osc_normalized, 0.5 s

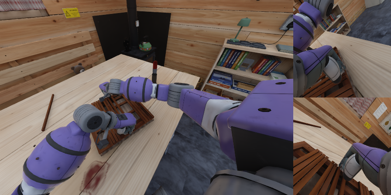R 699 -115 50, 30 4 -95, 94 13 30, 0, tips 21 44 80, 17 47 124, 6 44 75, -10 40 66. L 385 -113 53, 0 1 -100, 2 100 1, 0, tips 21 -44 80, 17 -47 124, 6 -44 74, -10 -40 66. Base. Head -37 45. Camera 167 -49 500, 56 -42 -71, -60 -80 0

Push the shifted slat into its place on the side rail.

[0.000, 0.000, 0.000, 0.000, 0.000, 0.000, 1.00, 0.000, 0.000, 0.000, 0.003, -0.007, 0.001, 0.000, 0.000, 0.000, 0.000, 0.000, 0.000, 0.000, 0.000, 0.000, 0.000, 0.000, 0.000, 1.00, 0.000, 0.000, 0.000, 0.001, -0.001, 0.001, 0.000, 0.000, 0.000, 0.000, 0.000, 0.000, 0.000, 0.000, 0.000, 0.000, 0.000]
